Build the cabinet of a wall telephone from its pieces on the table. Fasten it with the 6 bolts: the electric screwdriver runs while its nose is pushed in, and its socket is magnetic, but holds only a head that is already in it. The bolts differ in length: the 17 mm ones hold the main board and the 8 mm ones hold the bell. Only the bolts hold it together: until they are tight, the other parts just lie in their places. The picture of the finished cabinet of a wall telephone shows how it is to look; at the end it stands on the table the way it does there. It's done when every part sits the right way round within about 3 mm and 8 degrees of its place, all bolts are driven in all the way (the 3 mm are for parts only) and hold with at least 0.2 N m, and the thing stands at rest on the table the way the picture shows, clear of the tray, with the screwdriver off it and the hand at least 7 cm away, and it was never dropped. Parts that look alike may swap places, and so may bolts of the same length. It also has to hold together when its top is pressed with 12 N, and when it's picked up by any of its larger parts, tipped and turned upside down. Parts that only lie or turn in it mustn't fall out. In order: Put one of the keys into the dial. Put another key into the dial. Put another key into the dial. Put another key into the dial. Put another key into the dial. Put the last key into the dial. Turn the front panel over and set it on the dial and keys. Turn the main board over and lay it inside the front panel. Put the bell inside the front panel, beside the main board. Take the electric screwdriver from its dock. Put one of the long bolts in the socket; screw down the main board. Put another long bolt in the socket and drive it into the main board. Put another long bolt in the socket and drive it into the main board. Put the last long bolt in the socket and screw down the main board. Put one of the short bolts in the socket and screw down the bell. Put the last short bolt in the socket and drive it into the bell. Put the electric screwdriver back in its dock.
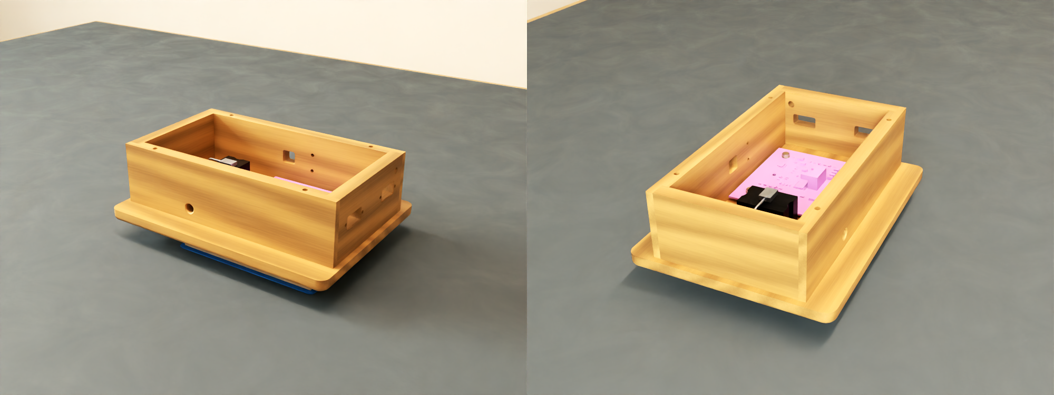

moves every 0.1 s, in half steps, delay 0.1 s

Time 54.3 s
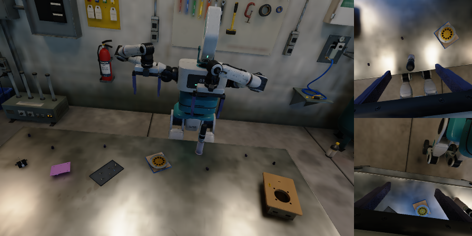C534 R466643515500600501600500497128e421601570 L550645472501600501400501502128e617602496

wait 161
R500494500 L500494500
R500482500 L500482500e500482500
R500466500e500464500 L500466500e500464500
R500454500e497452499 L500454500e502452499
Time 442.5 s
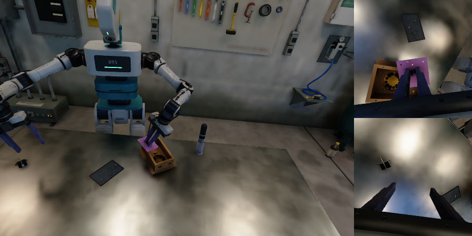C534 R337679426525597505590475535100e302628496 L477681450462592505432468566017e523633519

R416514461492480536500 L544506486488530463500
R435522468494484528500 L544506486491528463500
R462532482495492518500 L542510487492528465500
R486536493 L537518491492526469500
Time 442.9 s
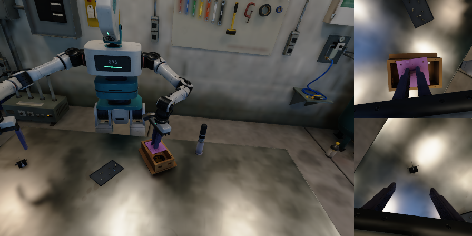C534 R320683419502600502588497547100e305624492 L486683447489599502444492582017e521627515

R497524499499498503500 L526528495494516480500
L511534498
L503524501
hold
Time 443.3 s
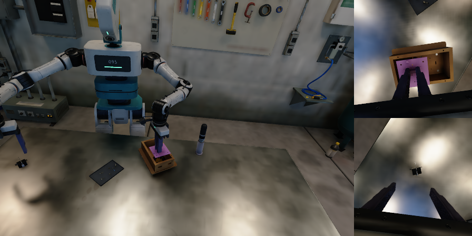C534 R319687419500600501588499548100e306626493 L491689446501600499452501588017e521628515

hold
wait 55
L500502500
L500514500502500499500
L500524500503498498500
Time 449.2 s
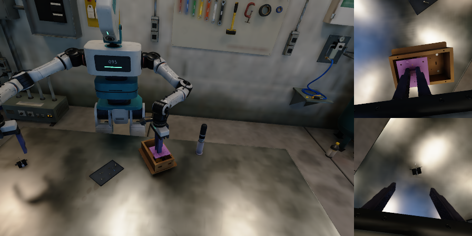C534 R319687419500600501588499548100e305626493 L491689446501600499452501588017e521628515

L500516500
L500504500
R500500500
hold
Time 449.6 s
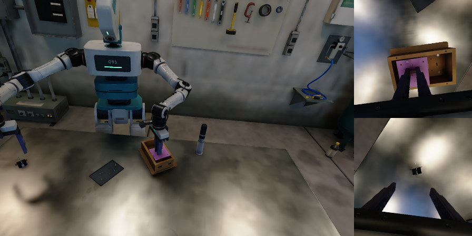C534 R319687419500600501588500548100e305626493 L491693446502600501451500587017e520629514

hold
hold
L500504500
L499512498
L497524499
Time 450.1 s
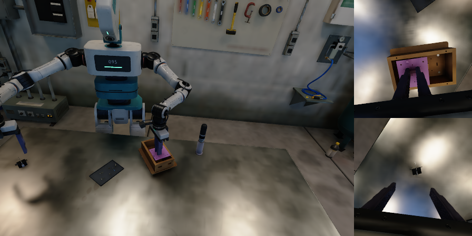C534 R319687419500600501588500548100e306626493 L491693446502600501451500587017e520629514

L496538500
L497544499
L499544498
L501532497
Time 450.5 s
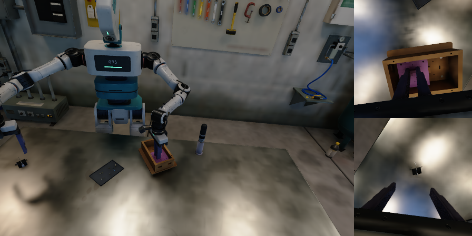C534 R319687419500600501588500548100e306626493 L490703445502600501451500587017e518633514

L500516500
hold
hold
hold
hold
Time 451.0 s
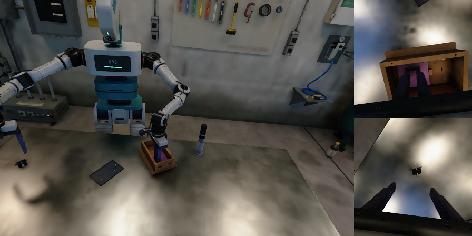C534 R319687419500600501588499548100e306626493 L490705445502600501451500587017e518634515

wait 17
L501500502
L502502503
L502502503
L499502503
L499504503
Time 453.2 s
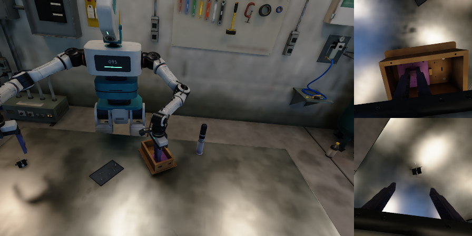C534 R319687419500600501588499548100e306626493 L490705446502600501451501587017e518634515

hold
hold
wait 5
L500502500500500500515
L500502500500500500508
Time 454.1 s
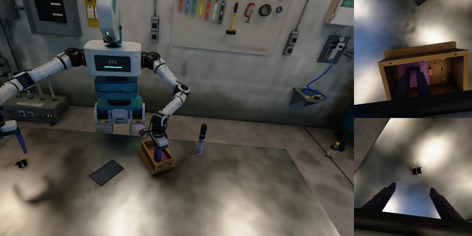C534 R319687419500600501588499548100e306626493 L490705446502600500451501587017e518635515

hold
L500500500
hold
hold
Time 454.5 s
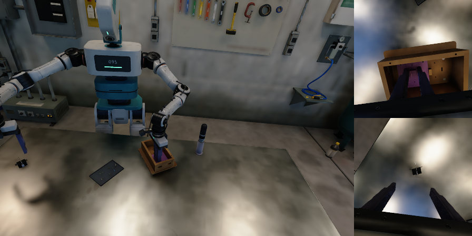C534 R319687419500600501588499548100e306626493 L490706446502600500451501587025e518635515

L500490500
L502470499
L503452498
L503442498
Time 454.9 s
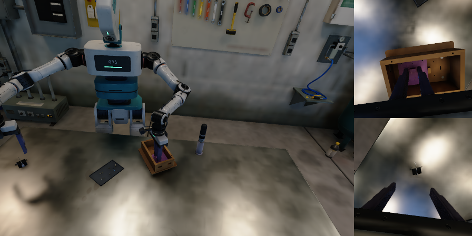C534 R319687419500600501588499548100e306626493 L490701446502600500451501587025e519634515

L500444500
L498454501e507476496
L499470503
L501486502
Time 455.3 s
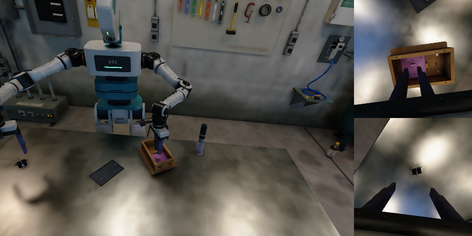C534 R319687419500600501588499548100e306626493 L491690446502600500451501587025e520629515

hold
hold
hold
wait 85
R500496500500504500460
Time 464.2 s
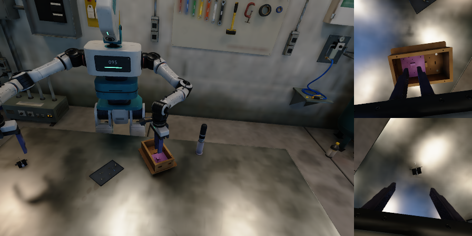C534 R319687419500600501588499548100e305626492 L491689446502600500451501587025e521628515

R498486504502514499460e496488500
R498484508503528498460
R501500516506544498500
R501518521508556497460
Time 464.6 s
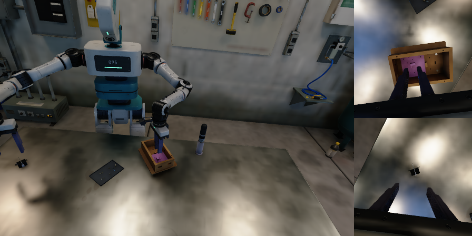C534 R319685421501600503596498529060e305625493 L491689446502600500451501587025e521628515

R497524521508560497477
R494522520509560499500
R495520518511558498500
R496522517511558498500
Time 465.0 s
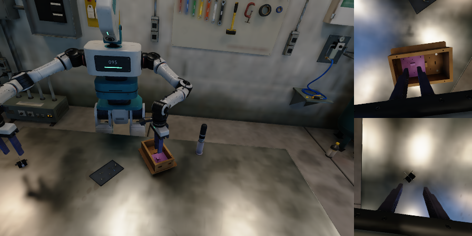C534 R318690425505600508599496489049e304628494 L491689446502600500451501587025e521628515

R497522518509560499500
R499524520509558499500
R500532522510554501500
R500538519510544501500e494512509
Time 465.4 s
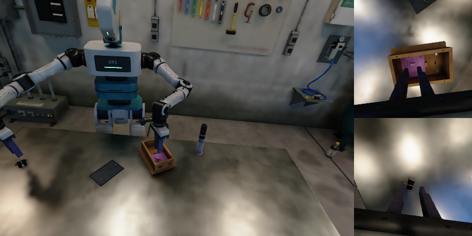C534 R317696429511599512582498443037e303632496 L491689446502600500451501587025e521628515

R501538513504524500500
R503528508502508499500
R503514505
R501504502500500500500
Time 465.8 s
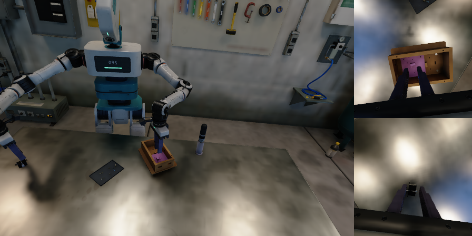C534 R318702432512598514575500434037e302634497 L491689446502600500451501587025e521628514

hold
R500500500
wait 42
R501510502
R504524502
